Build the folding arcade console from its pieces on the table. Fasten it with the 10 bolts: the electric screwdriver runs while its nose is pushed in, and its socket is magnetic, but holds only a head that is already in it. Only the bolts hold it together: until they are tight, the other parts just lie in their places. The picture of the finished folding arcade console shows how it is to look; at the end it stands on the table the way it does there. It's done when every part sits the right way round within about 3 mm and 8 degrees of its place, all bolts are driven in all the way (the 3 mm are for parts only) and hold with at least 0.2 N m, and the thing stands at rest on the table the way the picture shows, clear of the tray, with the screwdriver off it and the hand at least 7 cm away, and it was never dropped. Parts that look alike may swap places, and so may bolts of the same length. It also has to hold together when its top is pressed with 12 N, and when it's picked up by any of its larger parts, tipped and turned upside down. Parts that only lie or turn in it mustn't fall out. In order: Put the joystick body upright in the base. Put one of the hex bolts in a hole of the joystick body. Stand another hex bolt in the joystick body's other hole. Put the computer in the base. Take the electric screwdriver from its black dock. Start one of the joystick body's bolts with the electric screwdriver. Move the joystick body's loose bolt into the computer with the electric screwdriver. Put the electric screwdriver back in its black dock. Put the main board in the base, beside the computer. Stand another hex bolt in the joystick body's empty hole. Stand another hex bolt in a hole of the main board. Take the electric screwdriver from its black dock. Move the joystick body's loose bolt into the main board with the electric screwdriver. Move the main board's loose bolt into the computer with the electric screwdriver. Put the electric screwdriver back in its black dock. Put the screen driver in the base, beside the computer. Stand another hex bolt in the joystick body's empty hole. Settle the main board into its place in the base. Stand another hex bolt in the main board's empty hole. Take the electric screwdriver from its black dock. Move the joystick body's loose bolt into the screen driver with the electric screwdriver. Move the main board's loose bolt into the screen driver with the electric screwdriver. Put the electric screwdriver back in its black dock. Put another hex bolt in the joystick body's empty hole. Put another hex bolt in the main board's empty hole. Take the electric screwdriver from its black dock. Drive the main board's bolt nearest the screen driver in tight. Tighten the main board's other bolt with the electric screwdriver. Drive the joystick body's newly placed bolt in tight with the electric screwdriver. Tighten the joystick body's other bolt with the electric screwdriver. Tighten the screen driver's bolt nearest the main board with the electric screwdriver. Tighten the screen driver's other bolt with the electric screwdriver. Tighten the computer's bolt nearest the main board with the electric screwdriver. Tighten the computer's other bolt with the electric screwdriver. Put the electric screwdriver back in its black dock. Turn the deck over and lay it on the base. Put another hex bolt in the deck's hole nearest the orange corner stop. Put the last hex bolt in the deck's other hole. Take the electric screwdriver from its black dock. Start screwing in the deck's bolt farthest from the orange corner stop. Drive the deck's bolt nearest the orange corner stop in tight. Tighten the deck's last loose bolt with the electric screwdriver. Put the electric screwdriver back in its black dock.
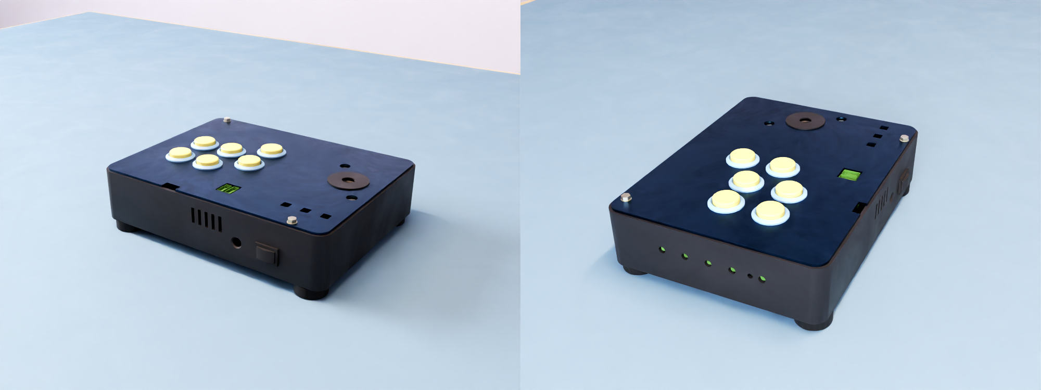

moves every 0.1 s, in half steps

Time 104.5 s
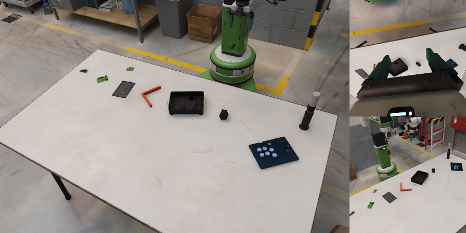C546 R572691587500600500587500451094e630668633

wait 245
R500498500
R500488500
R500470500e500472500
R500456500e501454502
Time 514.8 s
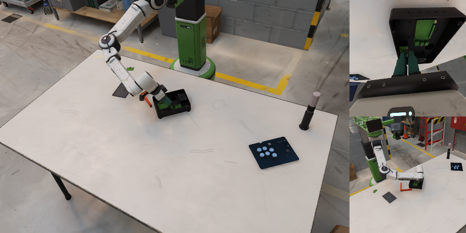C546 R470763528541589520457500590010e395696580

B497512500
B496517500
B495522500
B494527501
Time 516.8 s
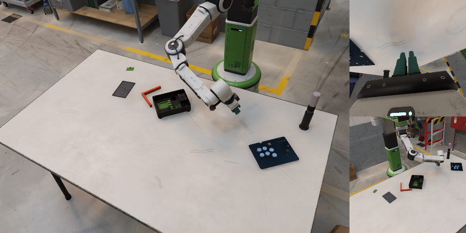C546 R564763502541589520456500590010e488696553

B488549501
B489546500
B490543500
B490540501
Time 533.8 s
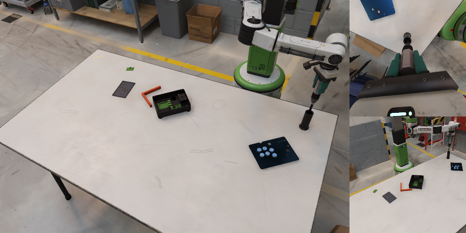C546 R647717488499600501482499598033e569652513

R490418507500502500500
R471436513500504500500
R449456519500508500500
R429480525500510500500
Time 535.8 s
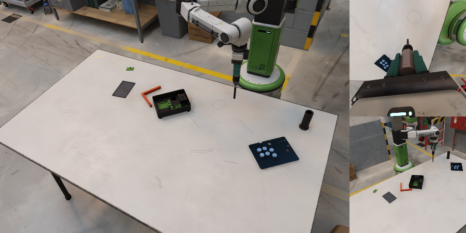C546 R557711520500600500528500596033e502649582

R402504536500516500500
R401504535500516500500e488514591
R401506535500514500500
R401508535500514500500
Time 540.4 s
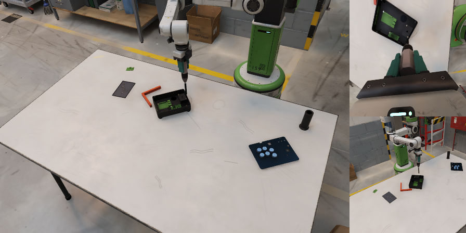C546 R495719542500600500559500581033e501656624

R496522506500522500500
R495528507500526500500
R498528505500520500500
R499520503500510500500
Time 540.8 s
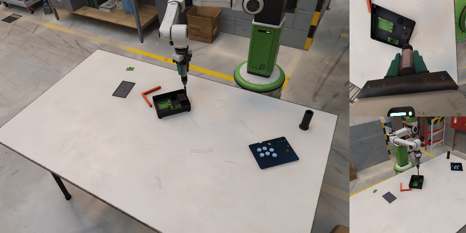C546 R494725543500600500571500571033e501659625

R500510500
R500504500
hold
R500500500
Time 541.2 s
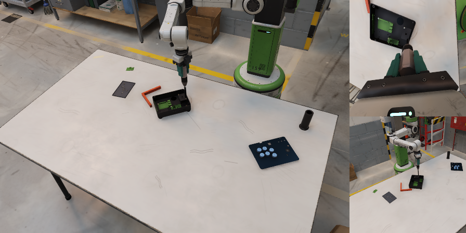C546 R494727543500600500571500570033e501660625

hold
R500500500
hold
R502500499
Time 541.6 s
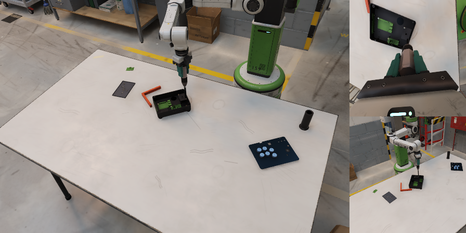C546 R494727543500600500571500570033e501660625

R503500501
R501500502
R499500503500488500500
R500498500500472500500
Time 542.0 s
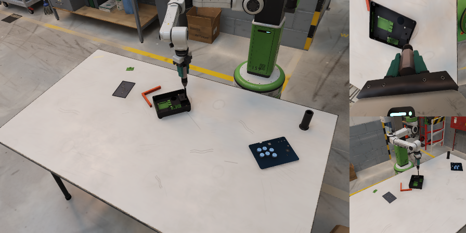C546 R494728543500600500566500575033e501661625

R500498500502486499500
R500498500502516499500
R501498502500538500500
R503498501500548500500
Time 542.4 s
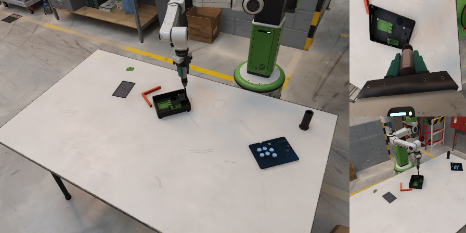C546 R494728543500600500576500565033e501660625

R503498501500522500500
R501496502502480499500
R501496502500454500500
R500498500500450500500
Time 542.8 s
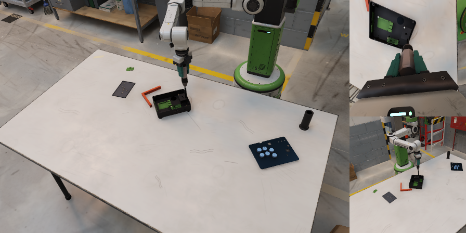C546 R494728543500600499566500575033e501660626

R500498500500480500500
R500498500502520499500
R500498500502544499500
R500496500500550500500e499506498
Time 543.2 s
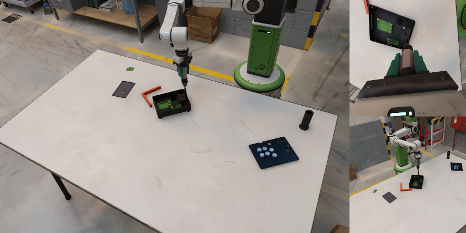C546 R494728543501600500576500565033e501660625

R502496499500518500500
R502498499500472500500
R500498500500446500500
R500496500500440500500
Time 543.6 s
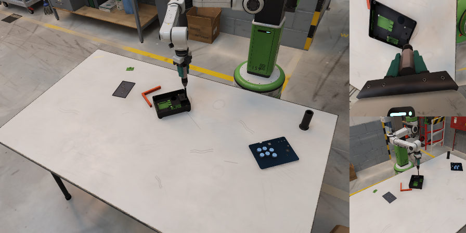C546 R494728543501600500562500579033e501661625

R500498500500458500500
R500498500500482500500
R499496498
hold
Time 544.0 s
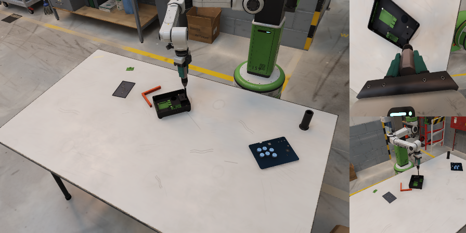C546 R494727543501600500550500586033e501661625

R499498498
R499498498
hold
R502496499
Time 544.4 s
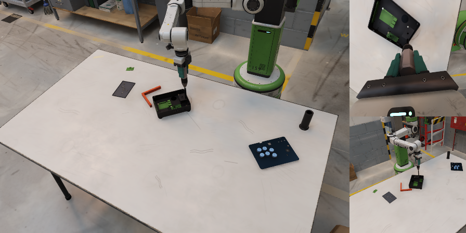C546 R494728543501600500551500586033e501661624

hold
hold
hold
hold
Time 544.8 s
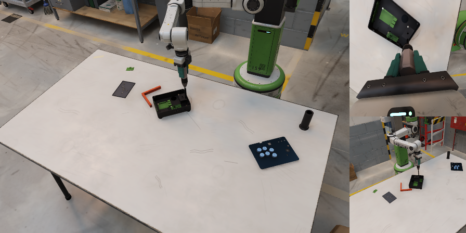C546 R494728542500600500551500586033e501661624

hold
hold
hold
hold
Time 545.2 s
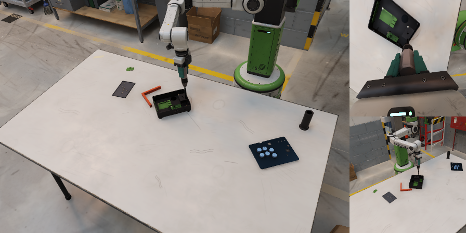C546 R494728542500600500551500586033e501661624

hold
hold
hold
hold
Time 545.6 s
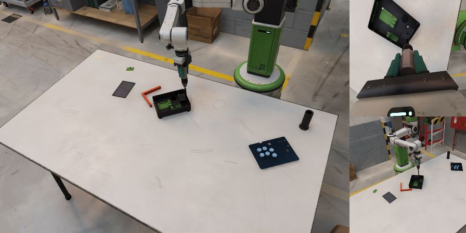C546 R494728542501600500551500586033e501661624

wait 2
R500496500
R500494500
R500490500
hold
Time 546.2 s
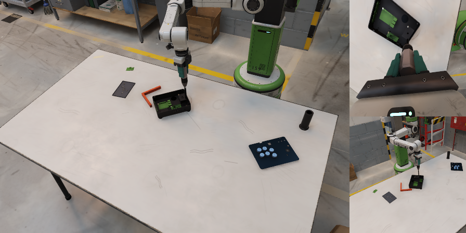C546 R494727542501600500551500586033e501660624

hold
hold
hold
hold
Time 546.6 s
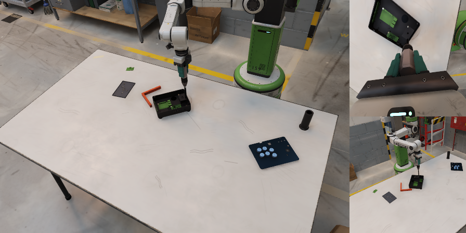C546 R494727542501600500551500586033e501660624

hold
hold
hold
hold
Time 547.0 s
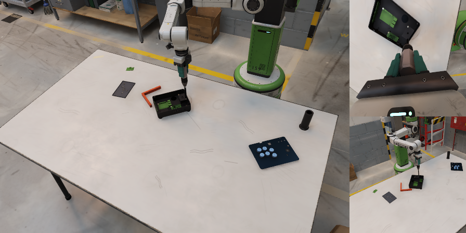C546 R494727542501600500551500586033e501660624

hold
hold
hold
hold
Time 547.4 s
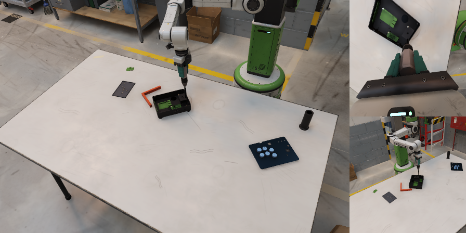C546 R494727542501600500551500586033e501660624

hold
hold
hold
hold
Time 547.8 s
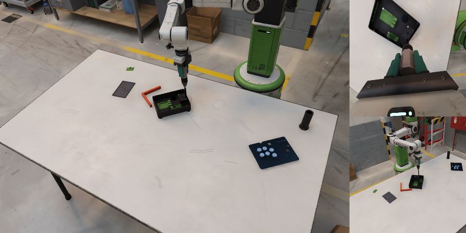C546 R494727542501600500551500586033e501660624

hold
R501494502
hold
R500492500
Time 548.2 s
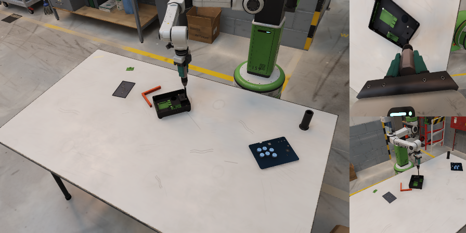C546 R494726543501600500551500586033e501660625

R500490500
R500482500
R499474498
R493470486
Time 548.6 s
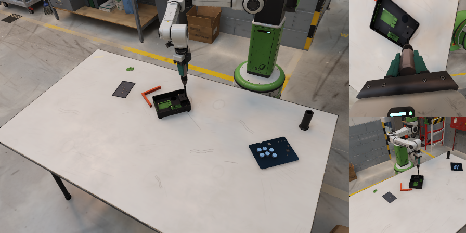C546 R494723542500600500551500586033e501658625

R484472472
R477478460
R474484453
R476488456
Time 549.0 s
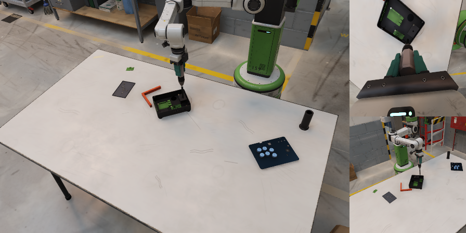C546 R489719535501600500551499586033e499656616

R480492465
R488498477
R493504486
R497504495
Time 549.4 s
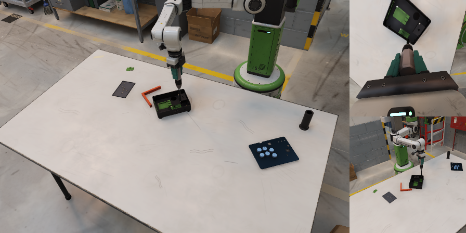C546 R486719529501600500551500586033e499656611

hold
hold
R500498500
hold
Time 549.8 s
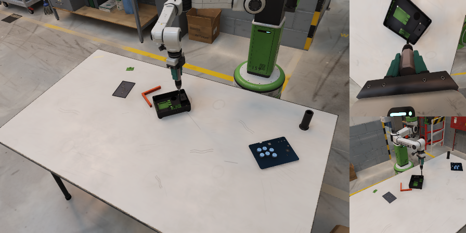C546 R486719529501600500551500586033e499657610

hold
hold
hold
hold
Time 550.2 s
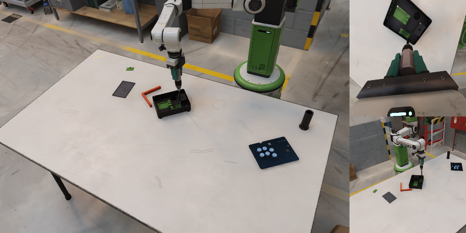C546 R486720529501600500551500586033e499657610

hold
hold
hold
hold
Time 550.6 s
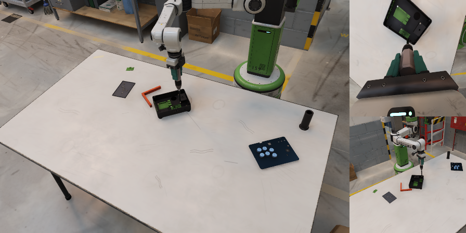C546 R486720529501600500551500586033e499657610

hold
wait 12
R500500500
R502510499
R502520499
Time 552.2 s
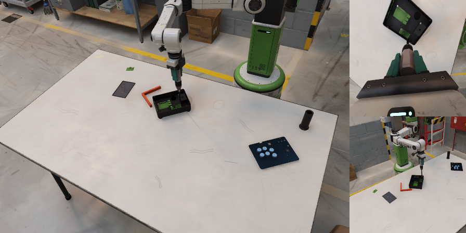C546 R486721529501600500551500586033e499657610

R500528500
R497528499
R499520498
R502510499
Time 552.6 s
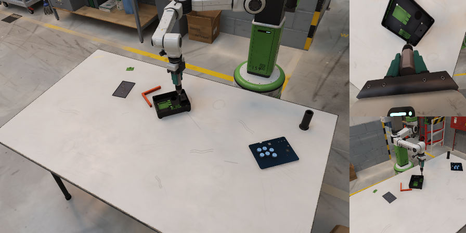C546 R486727528501600500551500586033e498660610

R501504502
hold
R500498500
hold
R502500499
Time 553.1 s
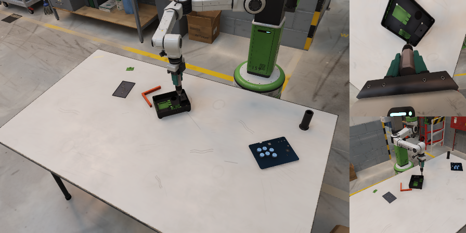C546 R486728528501600500551500586033e498661610

hold
hold
R500498500
R500500500
hold
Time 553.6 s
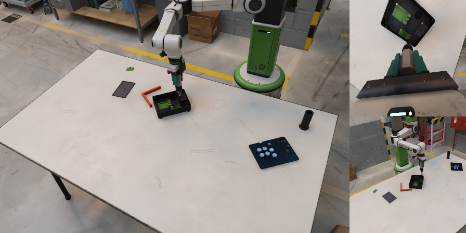C546 R486728528501600500551500586033e498661609

R501500502
hold
R500498500
hold
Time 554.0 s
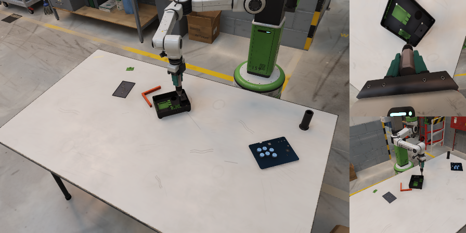C546 R486729528500600500551500586033e498662610

hold
hold
hold
hold
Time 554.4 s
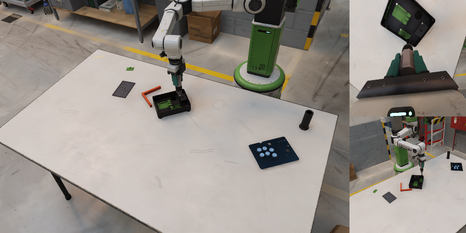C546 R486729528501600500551500586033e498662609

hold
hold
hold
R500498500
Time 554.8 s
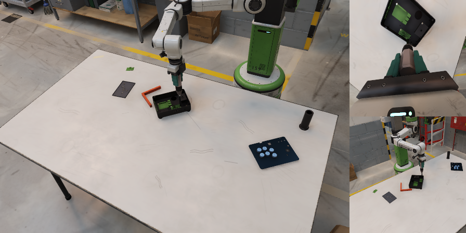C546 R486729528501600500551500586033e498662609

hold
R501498502
R501498502
R501500502
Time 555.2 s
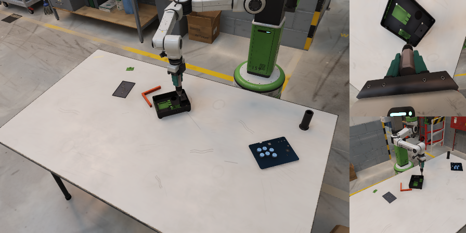C546 R486729528500600500551500586033e498662610

R501500502
R501500502
R500500500
hold
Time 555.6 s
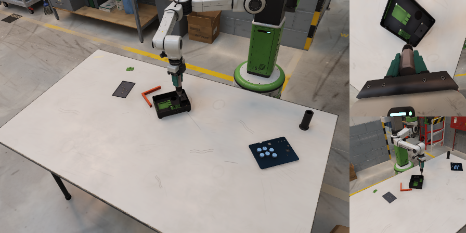C546 R486730529500600500551500586033e498662610

hold
hold
hold
hold
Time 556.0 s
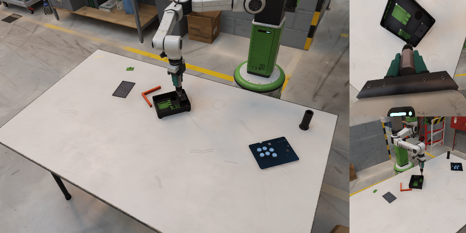C546 R486730528500600500551500586033e498662610

hold
hold
R500500500
R500502500
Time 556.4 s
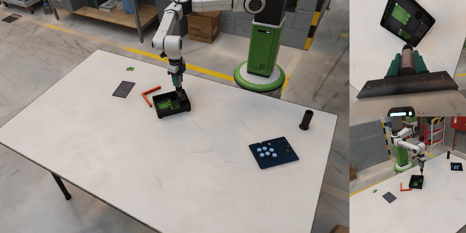C546 R486730528501600500551500586033e498662610

R501504502
R501506502
R500506500
R500506500
